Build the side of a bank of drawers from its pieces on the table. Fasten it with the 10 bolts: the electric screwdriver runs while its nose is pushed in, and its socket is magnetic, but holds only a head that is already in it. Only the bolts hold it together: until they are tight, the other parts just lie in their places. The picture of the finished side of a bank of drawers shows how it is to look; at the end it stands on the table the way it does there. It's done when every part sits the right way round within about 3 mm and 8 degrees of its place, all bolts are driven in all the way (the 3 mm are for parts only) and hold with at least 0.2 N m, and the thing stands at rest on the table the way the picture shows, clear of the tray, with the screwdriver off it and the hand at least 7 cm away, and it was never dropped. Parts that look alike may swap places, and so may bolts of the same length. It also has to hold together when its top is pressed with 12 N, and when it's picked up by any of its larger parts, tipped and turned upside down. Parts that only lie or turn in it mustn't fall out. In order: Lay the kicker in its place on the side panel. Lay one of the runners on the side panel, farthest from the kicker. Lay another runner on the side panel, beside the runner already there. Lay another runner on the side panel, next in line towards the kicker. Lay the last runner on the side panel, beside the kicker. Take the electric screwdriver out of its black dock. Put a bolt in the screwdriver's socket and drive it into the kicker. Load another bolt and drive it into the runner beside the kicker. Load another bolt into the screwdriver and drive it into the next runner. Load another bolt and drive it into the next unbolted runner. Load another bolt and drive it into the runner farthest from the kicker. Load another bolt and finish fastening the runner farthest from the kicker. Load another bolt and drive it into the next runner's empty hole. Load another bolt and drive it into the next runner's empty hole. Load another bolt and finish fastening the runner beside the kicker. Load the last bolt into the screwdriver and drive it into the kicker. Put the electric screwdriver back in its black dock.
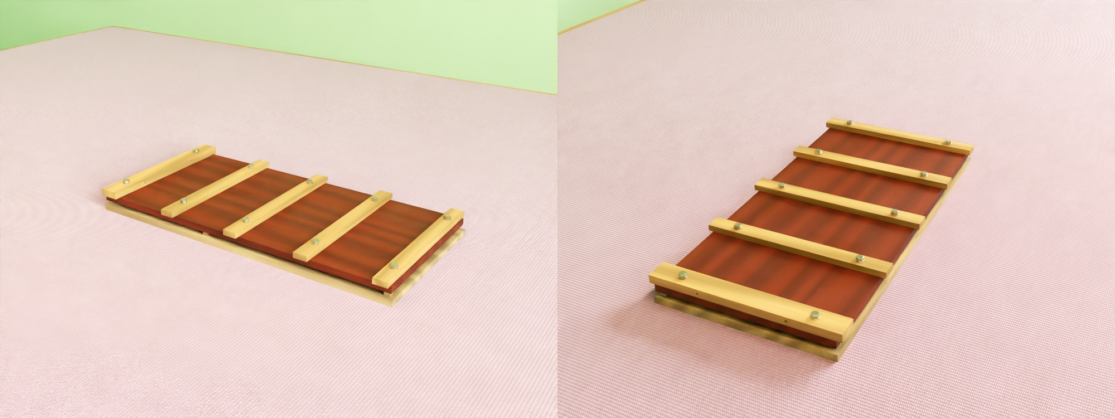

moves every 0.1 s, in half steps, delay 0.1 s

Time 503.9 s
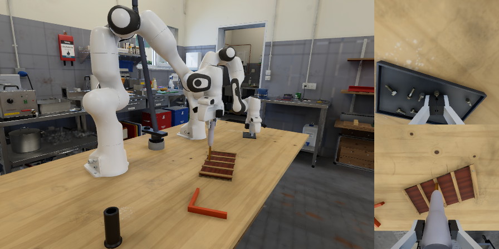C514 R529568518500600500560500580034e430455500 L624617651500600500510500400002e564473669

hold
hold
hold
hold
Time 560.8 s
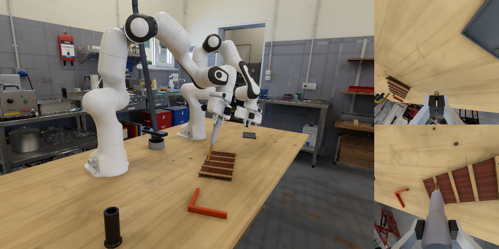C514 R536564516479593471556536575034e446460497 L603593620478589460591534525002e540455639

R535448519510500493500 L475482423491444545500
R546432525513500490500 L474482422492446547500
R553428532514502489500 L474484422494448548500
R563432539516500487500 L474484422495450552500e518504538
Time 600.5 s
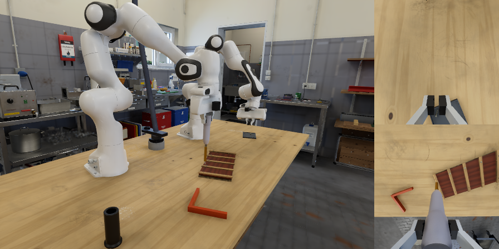C514 R520555482501600500560499580034e413453503 L610590626477587456420509559006e544457646

R500518500 L543530595529506481500
R500506500 L541534594530506482500
R500502500 L540536592530506482500
L534540584527506485500
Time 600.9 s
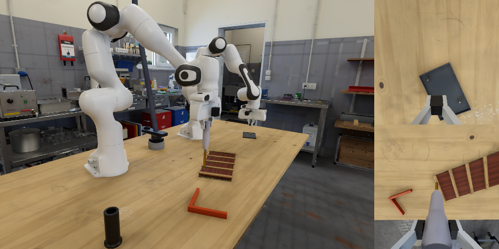C514 R520560482501600500560500580034e416453502 L619597647487596475424506564000e549460655

L530542574524506485500
L525542560521504488500
L521540550519504490500e535526522
L517534534514504492500
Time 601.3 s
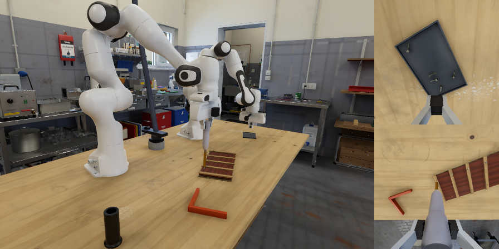C514 R520560482501600500560500580034e416453502 L625605663496600492427502568000e556465662

L511528523509502494500
L508520509504500496500
L503514503
hold
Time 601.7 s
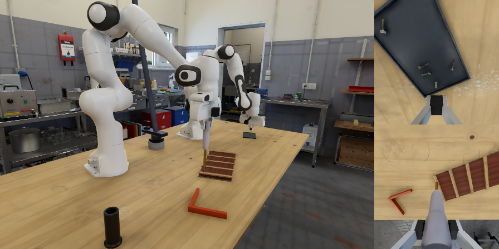C514 R520560482501600500560500580034e416453502 L628611669499600499428500569000e561469665

L500502500
hold
hold
hold
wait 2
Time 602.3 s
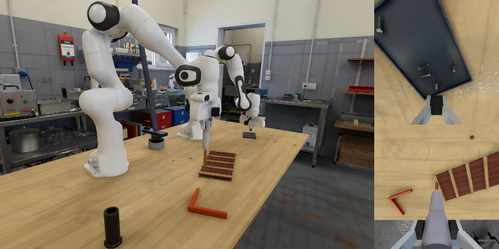C514 R520560482501600500560500580034e416453502 L628612668500600500428500569000e562469665

hold
hold
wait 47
R500502500 L499502499
R499508499 L497508497
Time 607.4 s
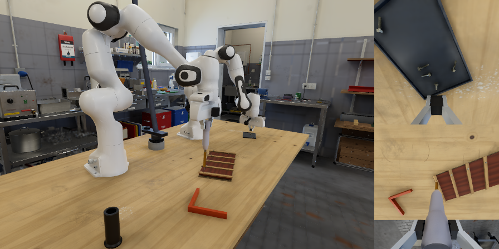C514 R520560482501600500560500580034e416453502 L628612668500600500428500569000e562469665

R497514500 L493512496
R496516501 L493512496
R497514500 L494510497
R497514500 L497508497
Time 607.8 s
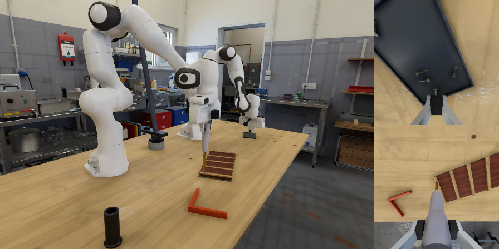C514 R519563482501600500560500580034e417453501 L627614668500600500428500569000e563470665

R500512500 L499506499
R500510500 L500504500
L500504500
R500500500 L500504500
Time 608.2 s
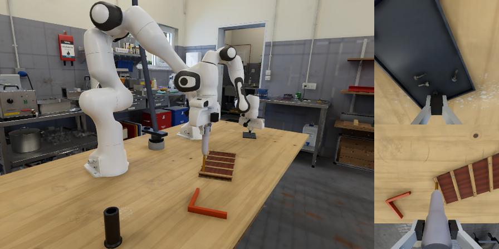C514 R519566482501600500560500580034e419453500 L626615667500600500427500569000e564471665

L499504496
L497504491
L496504484
L495504483
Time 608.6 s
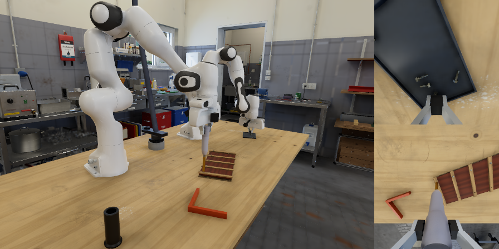C514 R519566482501600500560500580034e419453500 L626615666500600500427500569000e564471665

L495504486
hold
L500498497
L500490500
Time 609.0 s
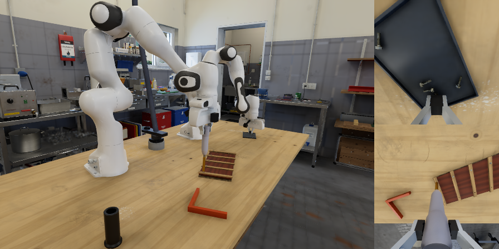C514 R519566482501600500560500580034e419453500 L626616664500600500427500569000e565471663

L501482504500500500514
L508482511500500500508
L510488513
L506494506
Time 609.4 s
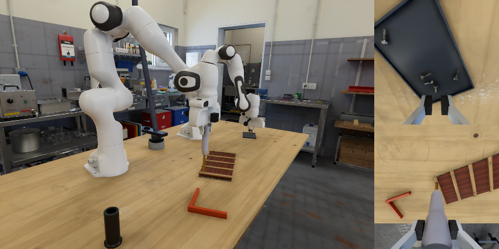C514 R519566482501600500560500580034e419453500 L627612666500600500428500569007e562469663

hold
hold
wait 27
R500502500 L500504500
R499506499 L500510500500498500500
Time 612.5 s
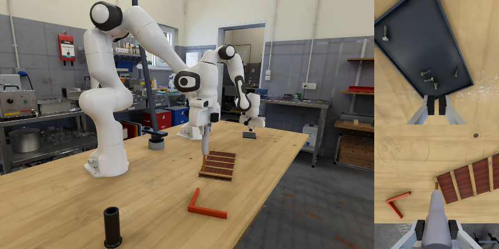C514 R519566482501600500560500580034e419453500 L627612666500600500428500569006e562469663

R497510500 L500516500500496500500
R497514500 L501516499
R497514500 L501514499500498500500
L500512500
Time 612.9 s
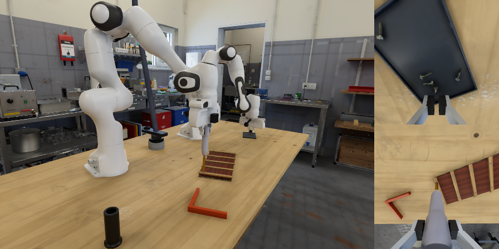C514 R519567482501600500560500580034e420453500 L627615666500600500426500568006e564471664

L500508500
L500506500
L500504500
L500504500
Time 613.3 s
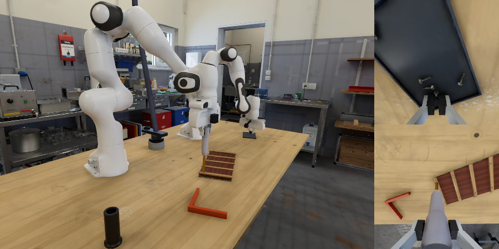C514 R519567482501600500560499580034e420453500 L627617666500600499426500567006e566472664

hold
hold
L500500500500500500494
hold
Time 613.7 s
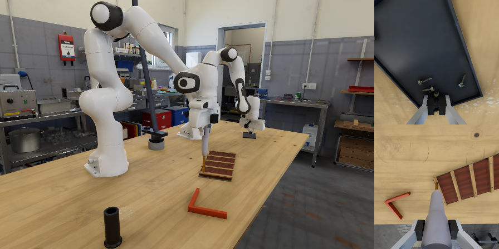C514 R519567482501600500560499580034e420453500 L627617666500600499426500567006e566472664

R499510501
hold
hold
hold
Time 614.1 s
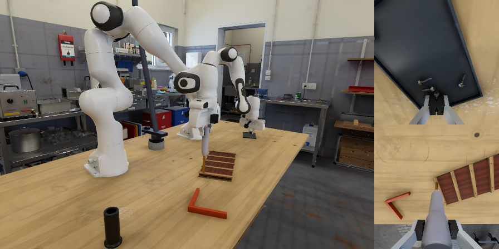C514 R519567482501600500560500580034e420453500 L627617666500600499426500567002e566472664

hold
hold
hold
hold
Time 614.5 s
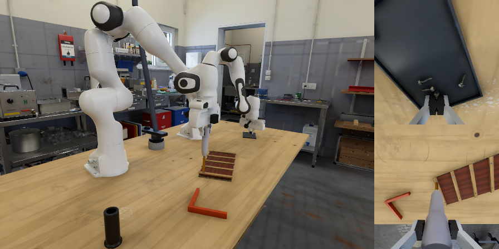C514 R519567482501600500560500580034e420453500 L627617666500600499426500567002e566472664

hold
R497510500
hold
hold
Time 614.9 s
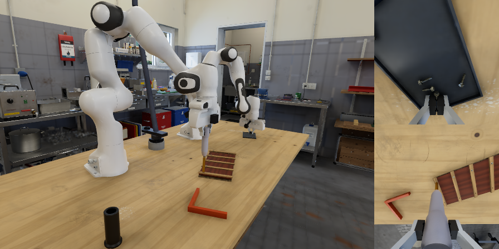C514 R519568482501600500560500580034e420453500 L627617666500600499426500567002e566472664

hold
hold
hold
R499510501
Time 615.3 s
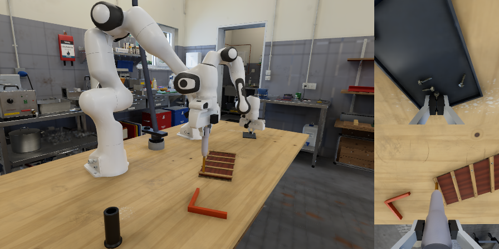C514 R519568482501600500560500580034e420453500 L627617666500600499426500567002e566472664

hold
hold
hold
R499510499
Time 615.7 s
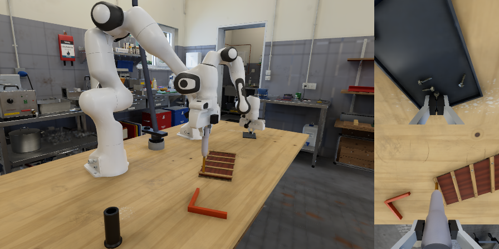C514 R519568482501600499560500580034e420453500 L627617666500600499426500567002e566472664

hold
hold
hold
hold
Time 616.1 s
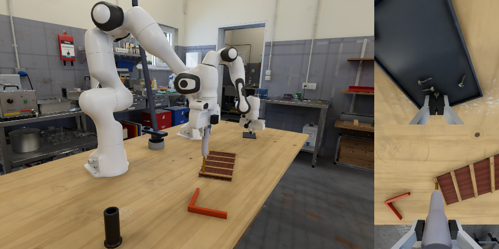C514 R519568482501600500560500580034e421453499 L627617666500600499426500567002e566472664

R497510500
hold
hold
R499510501
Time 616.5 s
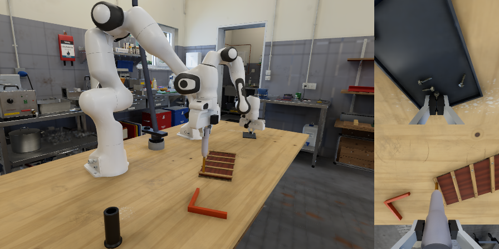C514 R519568482501600500560500580034e421453499 L627617666500600499426500567002e566472664

hold
hold
hold
hold
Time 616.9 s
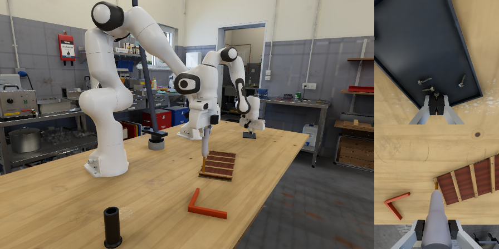C514 R519568482501600500560500580034e421453499 L627617666500600499426500567002e566472664

hold
hold
hold
hold
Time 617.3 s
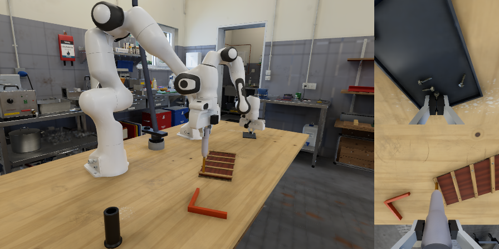C514 R519568482501600500560500580034e421453499 L627617666500600499426500567002e566472664

hold
hold
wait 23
R497504500 L500496500
R500498500 L501490499
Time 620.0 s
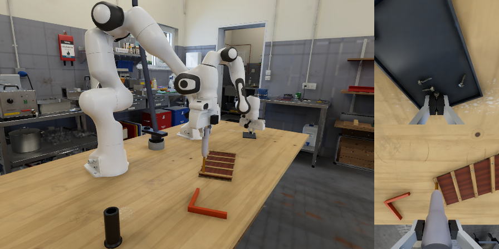C514 R519568482501600500560500580034e421453499 L627617666500600499426500567002e566472664

R508498511493500504500 L499478496
R519500526486500511500 L496470490499500501500e473482501
R525504534480500514500 L493462479493500504500
R525504537481500515500 L486458466489498506500
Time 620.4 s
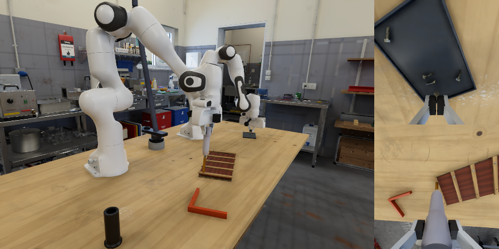C514 R522568486495599491560510579034e423453499 L627612664499600499426500567002e563470664

R526506538481498515500 L481454449483496508500
R528508540481498515500 L474456436480496511500
R528508537481500513500 L466458422476496515500
R526508533484500510500 L459462412472496517500
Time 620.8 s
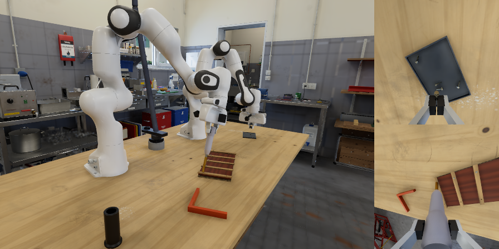C514 R527569493482595475558531576034e434456495 L622603653494599487424504565002e554463661

R521502524490498507500 L459466406470494518500
R513494516493498507500 L460470405470494518500
R506478509499500501500 L462470403470494518500
R500468503503500497500 L460472402470496518500
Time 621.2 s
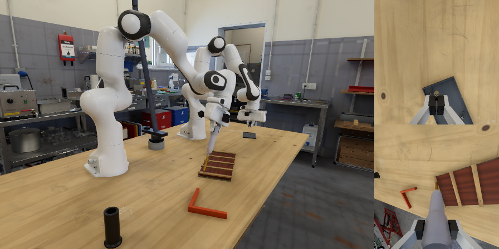C514 R531569498477592468555540573034e443459493 L613596633483593467420507560002e547459653

R504464504506500494500 L460472402470496518500e486492474
R511472511 L460474402470496518500
R522464523504500496500 L460476402470496518500
R532452533509500494500 L460478402471496519500
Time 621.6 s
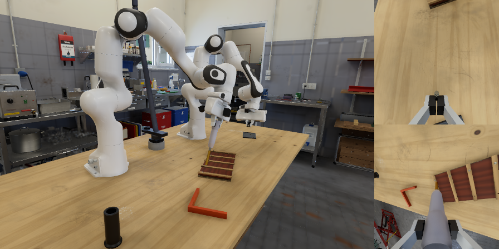C514 R532563500479593471556536575034e439457495 L605590613474581448417509556002e544457645

R545436543511500492500 L460482402471496519500
R553432549513500490500 L459486401469496519500e522510529
R562436557514500489500 L457488399469496519500e535516547
R567446563514500489500 L457490399471496519500
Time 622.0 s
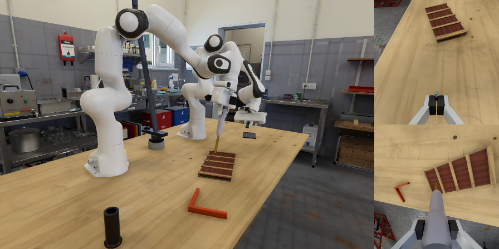C514 R542549509486597479558525577034e439457496 L596587592466565432414508551002e545457645

R570458566513500490500 L459496401471496519500
R571466567513500490500e553524485 L460500402471496519500e576550563
R573470569514500489500 L460502399473496521500
R576470569514500489500 L459504398473498521500
